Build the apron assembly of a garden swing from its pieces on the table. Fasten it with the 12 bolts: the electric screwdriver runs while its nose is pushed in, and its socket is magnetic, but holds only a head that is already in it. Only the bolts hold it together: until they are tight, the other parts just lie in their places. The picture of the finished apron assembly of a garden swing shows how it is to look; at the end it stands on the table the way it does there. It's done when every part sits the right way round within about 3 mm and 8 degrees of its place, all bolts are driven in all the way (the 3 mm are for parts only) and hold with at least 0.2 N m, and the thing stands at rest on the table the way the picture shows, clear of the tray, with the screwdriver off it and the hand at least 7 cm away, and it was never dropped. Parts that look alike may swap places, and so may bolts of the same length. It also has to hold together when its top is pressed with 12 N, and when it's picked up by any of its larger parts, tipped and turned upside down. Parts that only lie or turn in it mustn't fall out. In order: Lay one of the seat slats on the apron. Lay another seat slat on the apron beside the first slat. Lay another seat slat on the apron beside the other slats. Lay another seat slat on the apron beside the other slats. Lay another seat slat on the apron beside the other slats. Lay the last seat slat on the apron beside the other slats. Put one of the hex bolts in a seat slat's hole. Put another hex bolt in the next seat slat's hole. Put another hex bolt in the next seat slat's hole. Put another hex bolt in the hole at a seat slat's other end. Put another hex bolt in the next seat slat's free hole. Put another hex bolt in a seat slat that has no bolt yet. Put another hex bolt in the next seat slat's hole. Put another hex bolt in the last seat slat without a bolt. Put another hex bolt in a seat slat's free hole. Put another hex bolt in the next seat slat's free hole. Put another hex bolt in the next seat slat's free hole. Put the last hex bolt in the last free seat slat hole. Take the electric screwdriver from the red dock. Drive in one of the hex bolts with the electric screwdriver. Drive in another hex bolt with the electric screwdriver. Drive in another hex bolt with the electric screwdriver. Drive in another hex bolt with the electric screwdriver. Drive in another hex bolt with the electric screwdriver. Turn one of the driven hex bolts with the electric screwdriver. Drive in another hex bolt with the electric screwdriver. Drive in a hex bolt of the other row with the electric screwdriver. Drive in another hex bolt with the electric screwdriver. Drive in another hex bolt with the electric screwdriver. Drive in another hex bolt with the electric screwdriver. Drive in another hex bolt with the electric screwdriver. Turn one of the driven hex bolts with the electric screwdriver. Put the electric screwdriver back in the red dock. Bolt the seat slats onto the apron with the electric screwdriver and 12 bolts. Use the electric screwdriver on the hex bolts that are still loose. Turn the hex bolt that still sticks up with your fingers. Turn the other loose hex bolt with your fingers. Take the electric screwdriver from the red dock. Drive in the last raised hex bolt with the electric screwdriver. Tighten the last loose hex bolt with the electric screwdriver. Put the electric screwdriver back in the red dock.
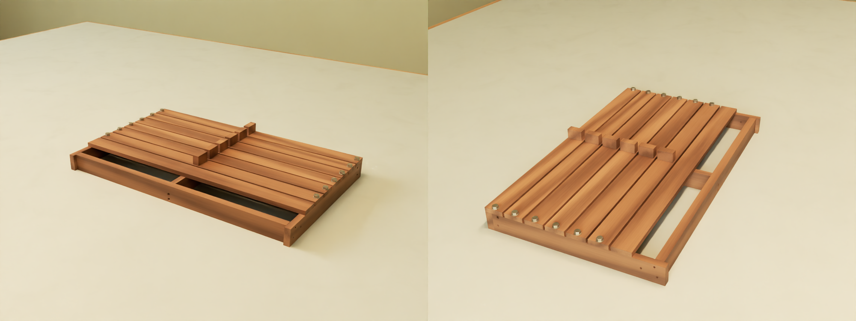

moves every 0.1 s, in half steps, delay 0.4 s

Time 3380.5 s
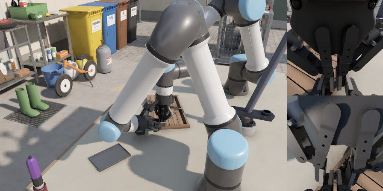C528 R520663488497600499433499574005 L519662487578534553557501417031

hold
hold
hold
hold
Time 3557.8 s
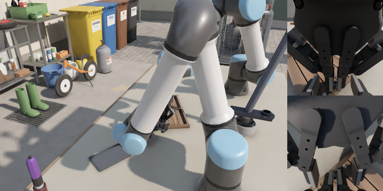C528 R521663489498600500423498564005 L520662488557534575579500439054

hold
hold
L500500500500498500500
L499500498500494500500
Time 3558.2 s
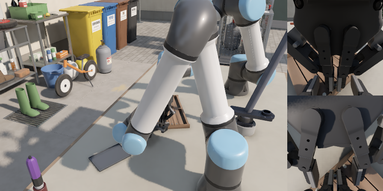C528 R521663489498600500423498564005 L520662488557534575579500439054

L499500498500492500500
L502500499500490500500
L502500499500490500500
hold
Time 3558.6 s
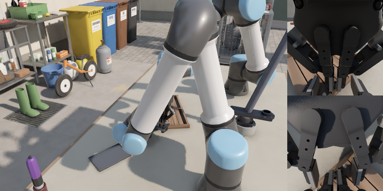C528 R521663489498600500423498564005 L519662488556534575580500440054

hold
hold
hold
hold
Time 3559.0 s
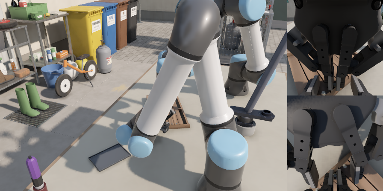C528 R521663489498600500423499564005 L520662487551534579584500446054

hold
hold
hold
hold
L500500500500500500460
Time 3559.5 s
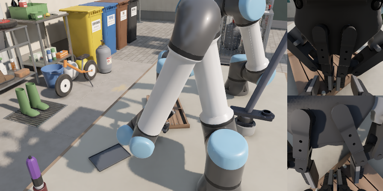C528 R521663489498600500423499564005 L520662487551534579584500446054

L500500500500500500460
L498500501500500500460
L501502502500500500468
hold
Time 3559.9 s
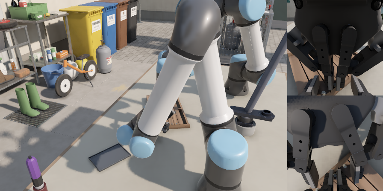C528 R521663489498600500423499564005 L520662487551534579584500446053

hold
hold
hold
hold
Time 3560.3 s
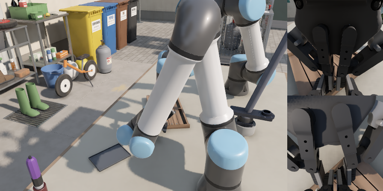C528 R521663489498600500423498564005 L519662487551534579584500446032

hold
hold
hold
hold
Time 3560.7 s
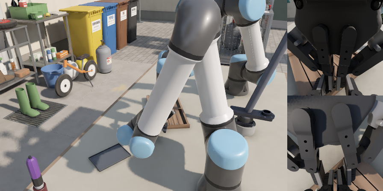C528 R521663489498600500423499564005 L519662487551534579584500446032

hold
hold
hold
hold
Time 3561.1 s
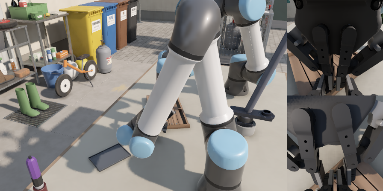C528 R521663489498600500423499564005 L519662487551534579584500445032

hold
hold
hold
hold
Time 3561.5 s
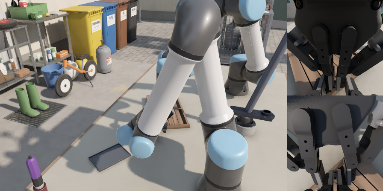C528 R521663489498600500423499564005 L519662487551534579584500445032

hold
hold
hold
L501502502499500498500
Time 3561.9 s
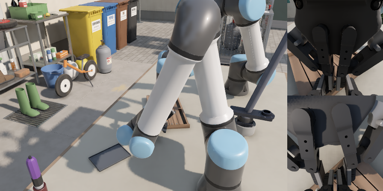C528 R521663489498600500423499564005 L519662487551534579584500445032

hold
hold
hold
hold
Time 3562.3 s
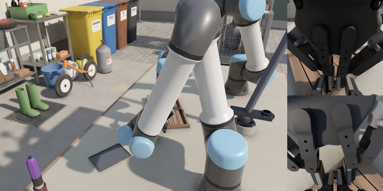C528 R521663489498600500423499564005 L519662487551534579584500445032

hold
hold
hold
hold
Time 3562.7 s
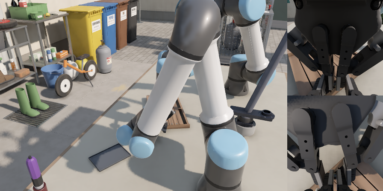C528 R521663489498600500423499564005 L519662487551534579584500445032

hold
hold
hold
hold
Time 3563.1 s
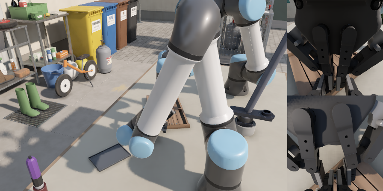C528 R521663489498600500423499564005 L519662487551534579584500445032

hold
hold
hold
hold
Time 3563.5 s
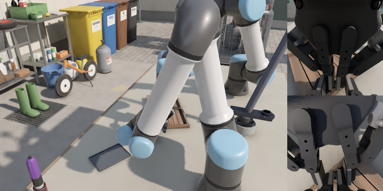C528 R521663489498600500423499564005 L519662487551534579584500445032

hold
hold
hold
hold
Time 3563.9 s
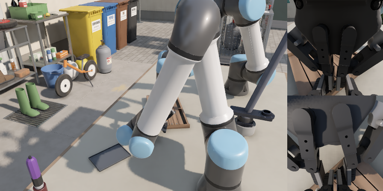C528 R521663489498600500423499564005 L519662487551534579584500445032

hold
hold
hold
hold
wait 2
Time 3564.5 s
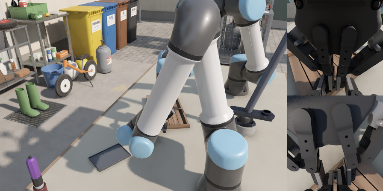C528 R521663489498600500423499564005 L519662487551534579584500445032

hold
hold
hold
hold
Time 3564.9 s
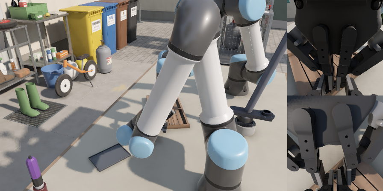C528 R521663489498600500423499564005 L519662487551534579584500445032

hold
hold
hold
hold
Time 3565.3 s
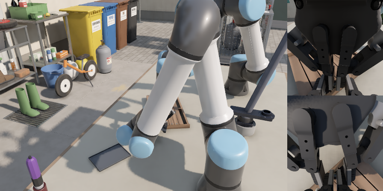C528 R521663489498600500423499564005 L519662487551534579584500445032

hold
hold
hold
hold
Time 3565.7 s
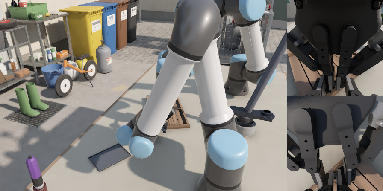C528 R521663489498600500423499564005 L519662487552534579584500445032

hold
hold
hold
hold
hold
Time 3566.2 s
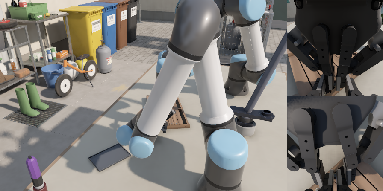C528 R521663489498600500423499564005 L519662487552534579584500445032

hold
hold
hold
hold
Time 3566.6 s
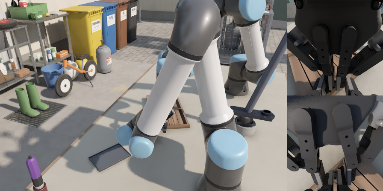C528 R521663489498600500423499564005 L519662487552534579584500445032

hold
hold
hold
hold
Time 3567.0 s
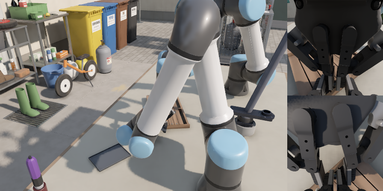C528 R521663489498600500423499564005 L519662487552534579584500445032

hold
hold
hold
hold
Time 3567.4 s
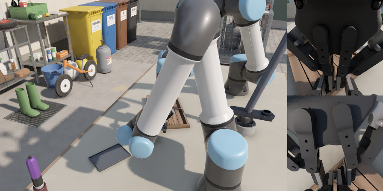C528 R521663489498600500423499564005 L519662487552534579584500445032

hold
hold
hold
hold
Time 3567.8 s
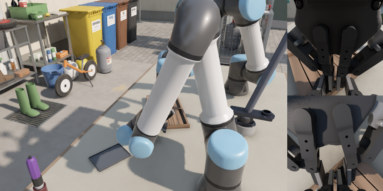C528 R521663489498600500423499564005 L519662487552534579584500445032

hold
hold
hold
hold
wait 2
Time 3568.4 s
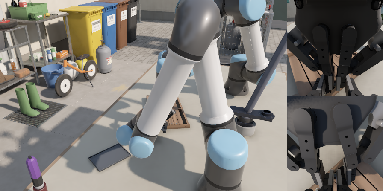C528 R521663489498600500423499564005 L519662487552534579584500445032

hold
hold
hold
hold
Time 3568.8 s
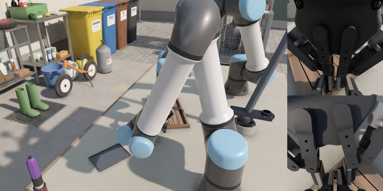C528 R521663489498600500423499564005 L520662487552534579584500445032

hold
hold
hold
hold
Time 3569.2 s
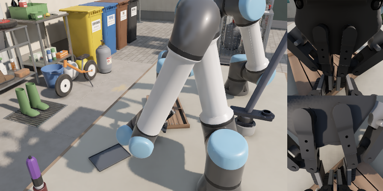C528 R521663489498600500423499564005 L520662487552534579584500445032

hold
hold
hold
hold
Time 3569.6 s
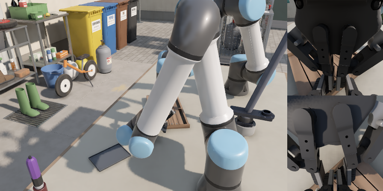C528 R521663489498600500423499564005 L520662487552534579584500445032

hold
hold
hold
hold
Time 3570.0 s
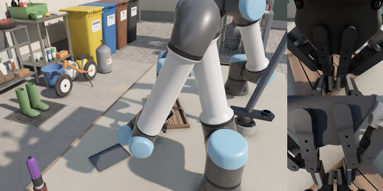C528 R521663489498600500423499564005 L520662487552534579584500445032

hold
hold
hold
hold
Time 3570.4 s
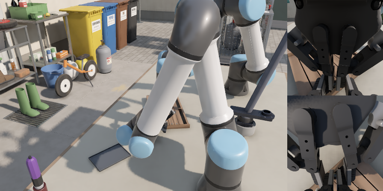C528 R521663489498600500423499564005 L520662487552534579584500445032

hold
hold
hold
hold
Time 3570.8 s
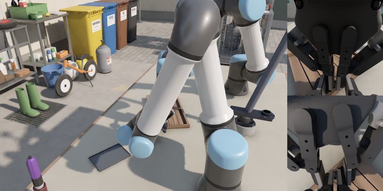C528 R521663489498600500423499564005 L520662487552534579584500445032

hold
hold
hold
hold
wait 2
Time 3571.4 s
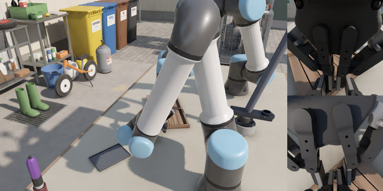C528 R521663489498600500423499564005 L520662487552534579584500445032

hold
hold
hold
hold
hold
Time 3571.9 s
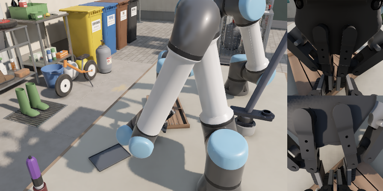C528 R521663489498600500423499564005 L520662487552534579584500445032

hold
hold
hold
hold
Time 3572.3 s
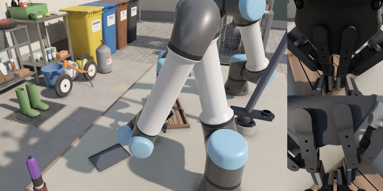C528 R521663489498600500423499564005 L520662487552534579584500445032

hold
hold
R509542504501498497500
hold
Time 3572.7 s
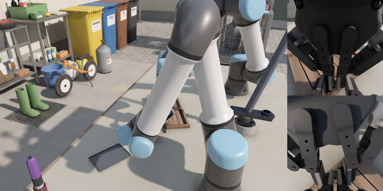C528 R521663489498600500423499564005 L520662487552534579584500445032

R509540504501496497500
R509540504501494497500
hold
hold
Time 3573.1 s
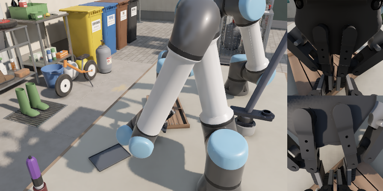C528 R521663489498600500423499564005 L520662487552534579584500445032

hold
hold
hold
hold
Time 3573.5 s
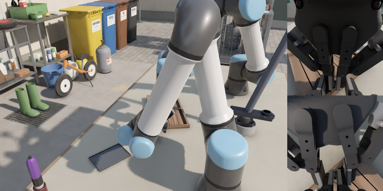C528 R521663489498600500422499563005 L520662487551534579584500446032

hold
hold
hold
hold
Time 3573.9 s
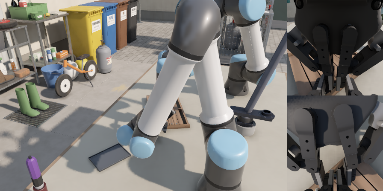C528 R521663489498600500422499563005 L520662487551534579584500446031

hold
hold
hold
hold
hold
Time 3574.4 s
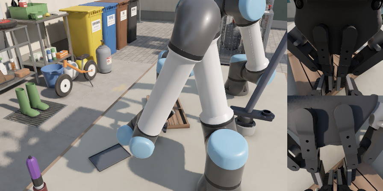C528 R521663489498600500422499562005 L520662487551534579584500446031

hold
hold
hold
hold
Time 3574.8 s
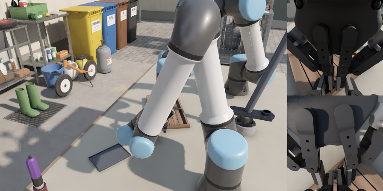C528 R521663489498600500422499562005 L520662487551534579584500446031

hold
hold
hold
hold
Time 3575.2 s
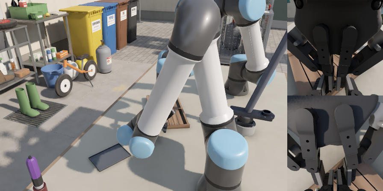C528 R521663489498600500422499562005 L520662487551534579584500446031

hold
hold
hold
hold
hold
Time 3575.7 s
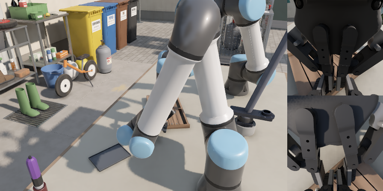C528 R521663489498600500422499562005 L520662487551534579584500446031

hold
hold
hold
hold
hold
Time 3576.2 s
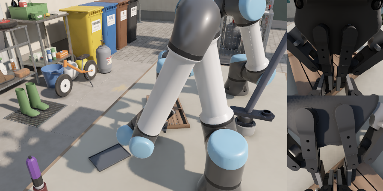C528 R521663489498600500422499562005 L520662487551534579584500446031

hold
hold
hold
hold
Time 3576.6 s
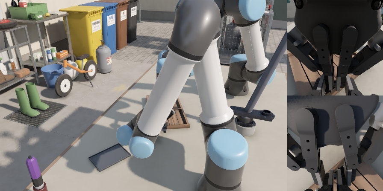C528 R521663489498600500422499562005 L520662487551534579584500446031

hold
hold
hold
hold
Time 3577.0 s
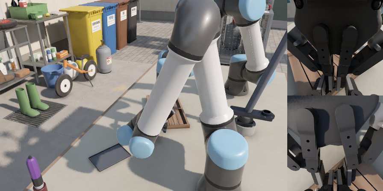C528 R521663489498600500422499562005 L520662487551534579584500445031

hold
hold
hold
hold
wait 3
